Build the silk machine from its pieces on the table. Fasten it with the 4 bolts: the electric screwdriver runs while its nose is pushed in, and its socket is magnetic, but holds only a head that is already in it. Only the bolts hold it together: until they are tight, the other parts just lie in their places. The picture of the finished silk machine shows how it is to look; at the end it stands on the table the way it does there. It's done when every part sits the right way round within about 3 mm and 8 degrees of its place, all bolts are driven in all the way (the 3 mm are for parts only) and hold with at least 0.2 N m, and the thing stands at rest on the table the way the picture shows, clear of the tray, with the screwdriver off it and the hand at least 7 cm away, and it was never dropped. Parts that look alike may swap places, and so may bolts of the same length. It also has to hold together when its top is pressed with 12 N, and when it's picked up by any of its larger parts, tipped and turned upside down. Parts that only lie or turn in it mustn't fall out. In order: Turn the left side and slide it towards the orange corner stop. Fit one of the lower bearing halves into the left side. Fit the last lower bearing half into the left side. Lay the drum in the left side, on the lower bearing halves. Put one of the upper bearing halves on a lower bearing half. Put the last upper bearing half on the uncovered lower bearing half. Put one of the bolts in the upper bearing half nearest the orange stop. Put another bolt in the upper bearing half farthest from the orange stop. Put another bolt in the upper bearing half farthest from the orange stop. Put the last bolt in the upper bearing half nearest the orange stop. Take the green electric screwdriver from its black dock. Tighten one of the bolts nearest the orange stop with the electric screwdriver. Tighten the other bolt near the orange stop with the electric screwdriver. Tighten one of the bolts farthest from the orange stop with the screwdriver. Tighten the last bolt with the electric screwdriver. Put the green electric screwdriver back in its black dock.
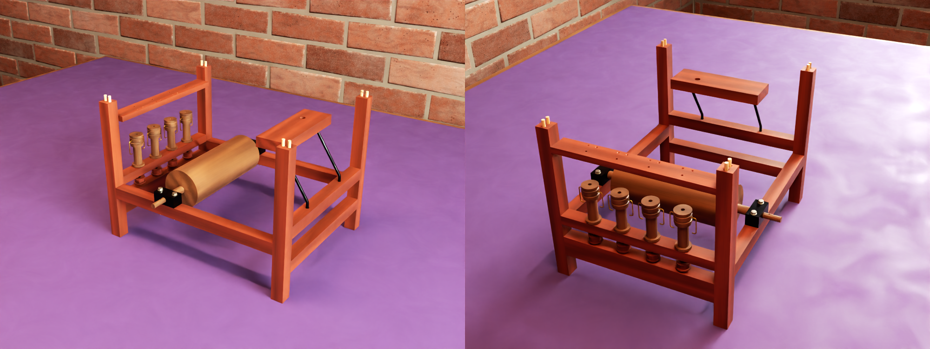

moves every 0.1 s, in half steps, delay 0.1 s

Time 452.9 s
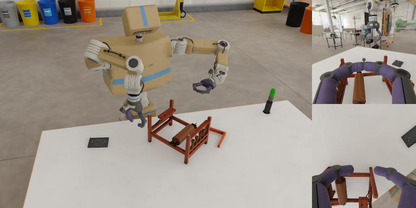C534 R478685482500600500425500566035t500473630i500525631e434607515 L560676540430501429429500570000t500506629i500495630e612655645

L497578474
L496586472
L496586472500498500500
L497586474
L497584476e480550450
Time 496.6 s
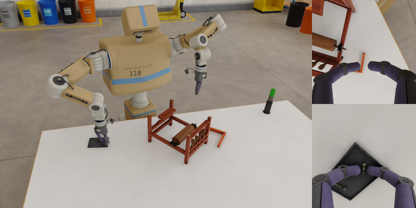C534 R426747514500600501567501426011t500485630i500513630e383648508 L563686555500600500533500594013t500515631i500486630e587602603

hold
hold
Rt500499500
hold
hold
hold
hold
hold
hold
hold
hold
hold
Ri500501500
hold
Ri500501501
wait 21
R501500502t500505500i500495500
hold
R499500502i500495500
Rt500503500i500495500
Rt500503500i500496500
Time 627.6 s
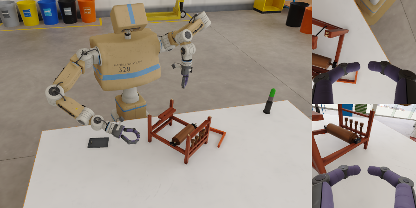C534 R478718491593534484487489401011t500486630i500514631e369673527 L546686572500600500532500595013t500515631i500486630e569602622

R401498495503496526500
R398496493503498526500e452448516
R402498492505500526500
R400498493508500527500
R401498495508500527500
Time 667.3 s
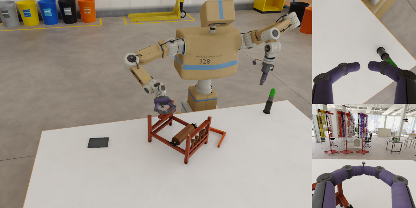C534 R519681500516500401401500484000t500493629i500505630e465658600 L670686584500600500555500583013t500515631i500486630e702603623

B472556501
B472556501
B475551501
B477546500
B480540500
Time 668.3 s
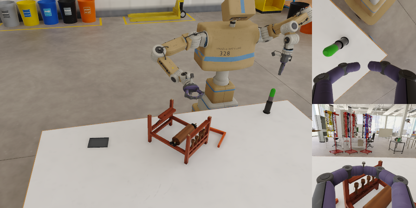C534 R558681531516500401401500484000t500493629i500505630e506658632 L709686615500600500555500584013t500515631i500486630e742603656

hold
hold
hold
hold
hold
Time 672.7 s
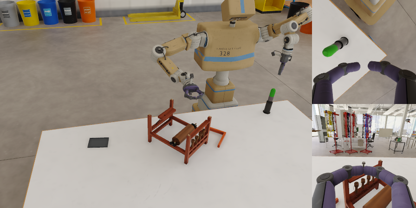C534 R558681531516500401401500484000t500493629i500505630e506658632 L708686615500600500555500584013t500515631i500486630e743603657

R499560502
R497576503
R497586505
R499590504
R499588502e539552476
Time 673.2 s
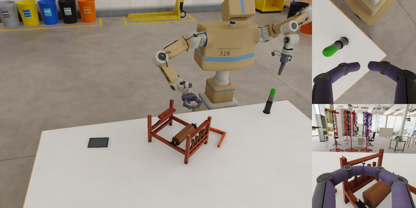C534 R557699531516500401401500484000t500493629i500505630e511667628 L708686615500600500555500584013t500515631i500486630e743603657

R499578502
R501560504500502500500
R501538504
R501516504
hold
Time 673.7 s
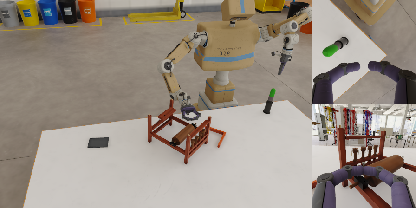C534 R556719531516499401401500484000t500493629i500505630e519679625 L708686615500600500555500584013t500515631i500486630e743603657

hold
R502496501
hold
hold
hold
hold
hold
hold
hold
hold
hold
hold
hold
hold
hold
hold
hold
hold
hold
hold
hold
hold
hold
hold
hold
hold
hold
hold
hold
Ri500493495
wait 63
R501500502
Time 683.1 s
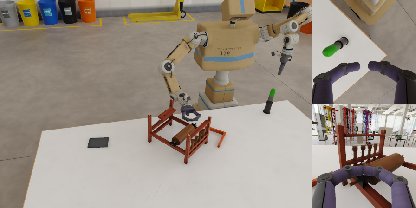C534 R556719531516500401401500484000t500493629i500505630e519679625 L708686615500600500555500584013t500515631i500486630e743603657

R499506502
R496510501i500492495
R498510501
R501506502
hold
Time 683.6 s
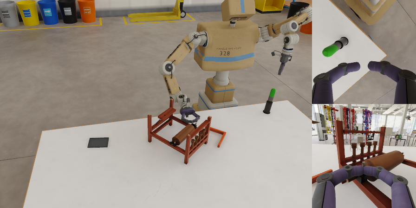C534 R556722531516499401401500484000t500493629i500505630e520681625 L708686615500600500555500584013t500515631i500486630e743603657

hold
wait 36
R503496503498500501500
R503498503
R501498502
hold
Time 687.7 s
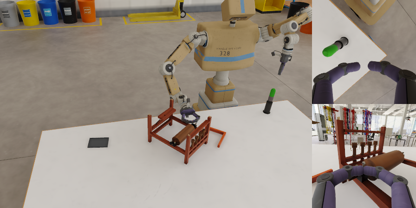C534 R556723531516499401401500484000t500493629i500505630e521682625 L708686615500600500555500584013t500515631i500486630e743603657

hold
hold
hold
hold
hold
hold
hold
hold
hold
hold
Ri500492494
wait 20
Rt500503499
hold
hold
hold
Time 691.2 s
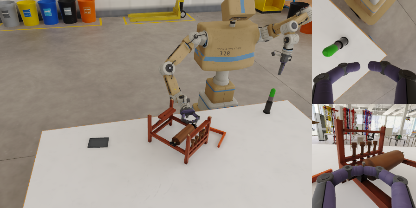C534 R556723531516499401401500484000t500493629i500505630e521682625 L708686615500600500555500584013t500515631i500486630e743603657

hold
hold
Rt500501499i500496497
Rt500499500i500501500
Rt500497500i500503500
Rt500495500i500505500
Rt500494500i500508500
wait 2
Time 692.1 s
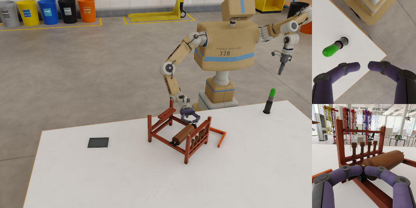C534 R556723531516499401401500484005t500488630i500510630e521682625 L708686615500600500555500584013t500515631i500486630e743603657

hold
hold
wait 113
Lt500505505i500495506
Lt500522515i500478516
Lt500541517i500456518
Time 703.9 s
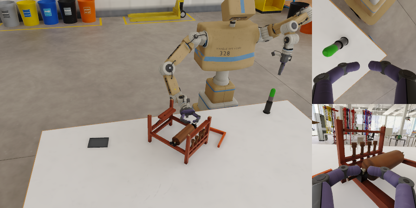C534 R556723531516499401401500484011t500486629i500514630e521682625 L708686615500600500555500584018t500518634i500483634e743603657

Lt500547510i500448510
Lt500535502i500462501
Lt500521498i500480497
hold
Lt500504499i500497499
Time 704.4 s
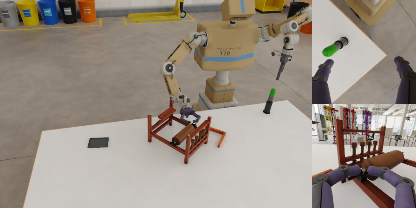C534 R556723531516499401401500484011t500486629i500514630e521682625 L708686615500600500555500584126t500573647i500427647e743603657

Lt500501499
hold
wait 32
R499490511 L501492502498502499500t500494500i500510500
R497478526 L498482501495508497500
R499472534502494506500 L489474497491514496500t500488500i500511500
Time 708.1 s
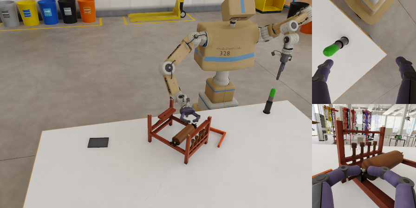C534 R555722532516499401401500484011t500486629i500514630e520682626 L708685615501600499556500583122t500571646i500432647e743602657

R502472529505484517500 L474472489486520496500t500489500i500510499
R507474523508478523500e462442513 L463478479485526492500t500491500i500511500
R510472522510474526500 L457488473483528490500t500494500i500511500
R510472522510474526500 L456500471482530488500t500495500i500512500
R513472523510474526500 L459510472482530488500t500494500i500511500
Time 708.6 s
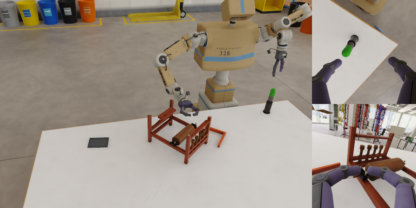C534 R557715539531509405407484468011t500486629i500514630e511669630 L699680609506599485573506568092t500557646i500448647e736598656

R515472523511474526500 L462520475484528488500t500493500i500511500
R517474522511472526500 L467532478484528486500t500492500i500505500
R516474520510472526500 L473540485484528486500t500492500i500505500
R516474520510474528500 L483544490484526486500t500492500i500505500e464512477
R518472520512474528500 L491542498486520487500t500492500
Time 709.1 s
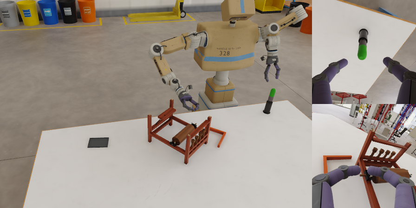C534 R561710545547527416423466446011t500486629i500514630e503657639 L690689602513594469589503545069t500546646i500460647e725599649

R518474520511474526500 L497534503492514492500t500491500i500505500
R518474518511474526500 L499524504495508497500t500498499i500505499
R519474517511474526500 L501510504t500490498i500518496
R519472517512476528500 Lt500482496i500528492
R519474517512476528500 L503498503500500500500
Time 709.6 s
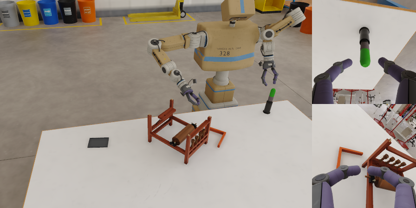C534 R565704550556547432448456427011t500486629i500514630e500651644 L689696602515591462593500537044t500534645i500473645e720602645

R519474517512474528500 Lt500505502i500488503
R518476518510474526500
R519476517510474528500
R522476519512476528500
R522474519512476528500 Lt500501500
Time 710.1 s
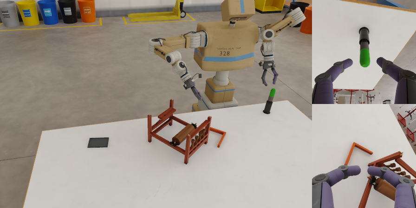C534 R570698555555567450478454414011t500486629i500514630e502648638 L689696602515591462593500537050t500534646i500468646e720602645

R521474517512476528500
R523474516512476528500 Li500499500
R524476518512476528500e541458447
R524476518510474528500
R524476520510474528500
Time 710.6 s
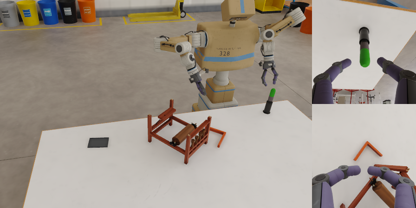C534 R575692559545584469510461408011t500486629i500514630e510640626 L689696602515591462593500537052t500535646i500466646e720602645

R526478520511476526500e554446456
R526478520511476526500e560436462
R524478520510474528500e568430468
R524480520510476528500e573432473
R526478520510476526500e577434478
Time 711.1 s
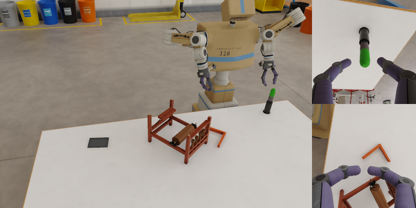C534 R581687565528595487539476411011t500486629i500514630e525624616 L689696602515591462593500537052t500535646i500466646e720602645

R525482522510476526500e582438483
R525484522510476526500e588442488
R526486520510476526500
R523496516508480523500e578468490
R513514511506488515500
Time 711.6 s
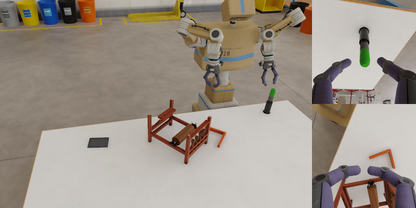C534 R587684570505600499562496422011t500486629i500514630e546608612 L689696602515591462593500537052t500535646i500466646e720602645

R504516507502494508500
R501508504
R501500504500498500500
hold
hold
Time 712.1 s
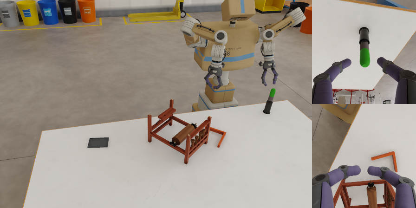C534 R588686570500600501566501425011t500486629i500514630e552607611 L689696602515591462593500537052t500535646i500466646e720602645

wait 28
L501498502
L501510498
L506526490
L510544483
L514558475
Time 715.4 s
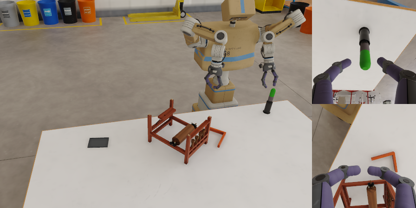C534 R588686571500600501566500425011t500486629i500514630e552607611 L690700600515592463593500537052t500535646i500466646e720604644

L513564473e495548468
L512564476t500497500i500503500
L510548483t500496499i500505499
L506528490t500490498i500513498
L503514495t500484496i500522494
